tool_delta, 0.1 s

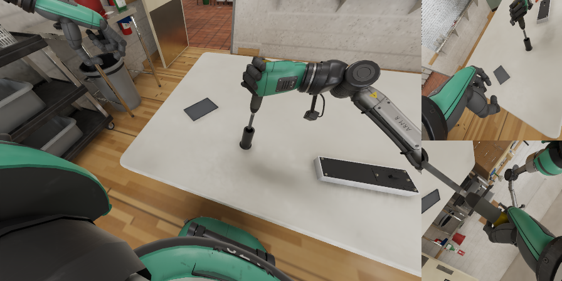R 82 212 369, -50 7 86, -86 6 -51, 0, tips 36 63 103, 20 36 71, 5 35 70, -9 31 65, -21 30 62. L -272 170 377, 0 100 0, -86 0 -51, 15, tips 18 -26 107, 18 -68 108, 6 -44 74, -9 -41 66, -21 -39 59. Base. Head 20 46. Camera 487, -5 82 57, 100 6 0

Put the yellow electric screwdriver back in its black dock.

R517500501500501500500t498503498i502508484m500510485r499513489l500509484 L500500500t500500500m500500500r500500500l500500500 B500500500 E500500
